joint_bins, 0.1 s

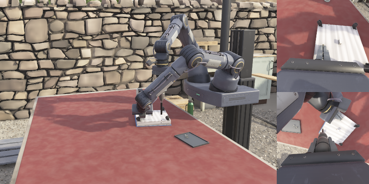R joints -47 61 -8 67 -8 65 25, 460 161 214, 1 1 -100, 38 -93 -1, 36. L joints 16 73 11 63 18 62 55, 554 84 44, -18 -75 -63, -97 24 -1, 2. Torso joints 545. Base. Camera 980 1454 531, -28 -93 -24, -96 29 -2

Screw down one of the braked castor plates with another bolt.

128 128 128 128 128 128 128 0 128 128 128 128 128 128 128 0 128 128 128 128
